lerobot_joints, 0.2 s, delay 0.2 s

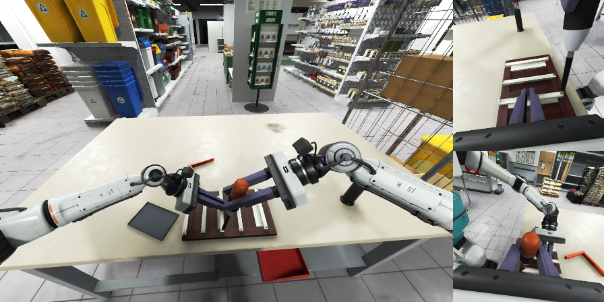R joints 50 56 -52 120 -68 53 -45, 385 -30 203, 0 88 -47, 100 1 1, 36. L joints 61 37 -80 91 -75 47 -54, 471 -11 38, 0 -76 -66, -100 0 0, 8. Torso joints 310. Base. Head -4 38. Camera 155 -6 532, 79 -5 -61, -7 -100 0
{"right_j1.pos": 50.0, "right_j2.pos": 55.5, "right_j3.pos": -52.3, "right_j4.pos": 119.8, "right_j5.pos": -67.7, "right_j6.pos": 53.1, "right_j7.pos": -45.3, "right_grip.pos": 28, "left_j1.pos": 61.2, "left_j2.pos": 36.8, "left_j3.pos": -79.9, "left_j4.pos": 90.9, "left_j5.pos": -75.1, "left_j6.pos": 46.9, "left_j7.pos": -54.3, "left_grip.pos": 6, "t1.pos": 310.2, "forward.pos": 0.0, "left.pos": 0.0, "turn_left.pos": 0.0, "pan.pos": -3.9, "tilt.pos": 37.9}

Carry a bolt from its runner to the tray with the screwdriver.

{"right_j1.pos": 49.2, "right_j2.pos": 55.5, "right_j3.pos": -52.2, "right_j4.pos": 119.4, "right_j5.pos": -67.4, "right_j6.pos": 52.7, "right_j7.pos": -46.5, "right_grip.pos": 0, "left_j1.pos": 61.1, "left_j2.pos": 36.6, "left_j3.pos": -80.4, "left_j4.pos": 90.4, "left_j5.pos": -75.6, "left_j6.pos": 47.2, "left_j7.pos": -54.1, "left_grip.pos": 7, "t1.pos": 309.9, "forward.pos": 0.0, "left.pos": -0.1, "turn_left.pos": 0.0, "pan.pos": -3.9, "tilt.pos": 37.9}
